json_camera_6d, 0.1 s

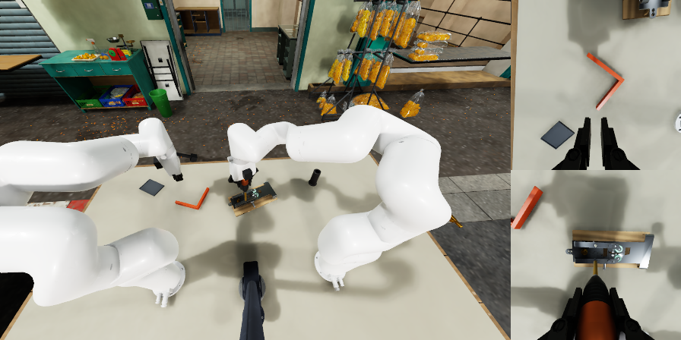R -48 53 744, 1 66 75, 89 -35 29, 35. L -354 25 779, 0 65 76, 35 71 -61, 13. Camera 805, 0 -65 -76
{"right": {"position": [-0.048, 0.053, 0.744], "rotation": [-0.453, -0.667, 0.591, 0.891, -0.350, 0.289], "gripper": 0.035}, "left": {"position": [-0.354, 0.025, 0.779], "rotation": [0.936, -0.267, 0.232, 0.353, 0.708, -0.612], "gripper": 0.013}}

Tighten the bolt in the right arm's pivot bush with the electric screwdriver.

{"right": {"position": [-0.047, 0.056, 0.746], "rotation": [-0.453, -0.664, 0.595, 0.891, -0.350, 0.288], "gripper": 0.020}, "left": {"position": [-0.354, 0.025, 0.779], "rotation": [0.936, -0.267, 0.232, 0.353, 0.708, -0.612], "gripper": 0.013}}
